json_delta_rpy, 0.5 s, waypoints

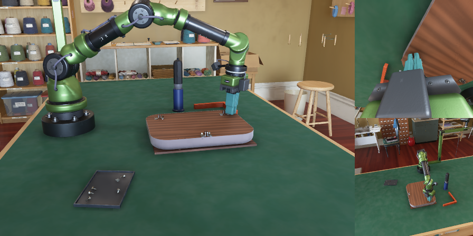R 541 -85 58, -5 7 -100, -76 -65 0, 5. Camera 200 -1078 375, 15 94 -32, 99 -16 -1

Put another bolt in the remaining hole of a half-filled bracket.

{"arm": {"position": {"x": 0.1, "y": -0.3, "z": -4.5}}}
